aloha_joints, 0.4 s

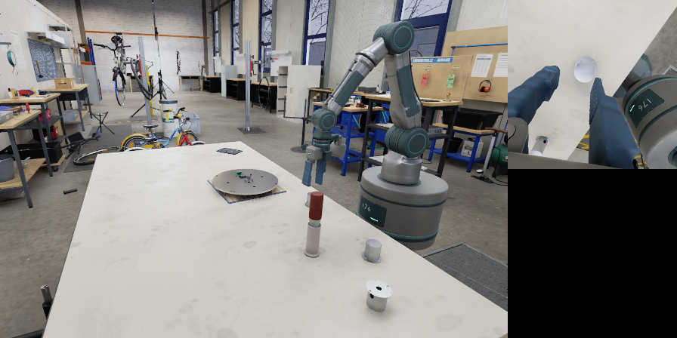R joints 9 14 131 0 35 -109, 413 -59 102, 1 0 -100, -98 -18 -1, 53. Torso joints 87. Base. Camera 1075 826 530, -37 -87 -33, -92 39 1
[0.156, 0.250, 2.286, 0.008, 0.603, -1.905, 0.58, 0.087, 0.000, 0.000, 0.000]

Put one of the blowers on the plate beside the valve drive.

[0.163, 0.327, 2.328, 0.008, 0.483, -1.913, 0.59, 0.087, 0.000, 0.000, 0.000]
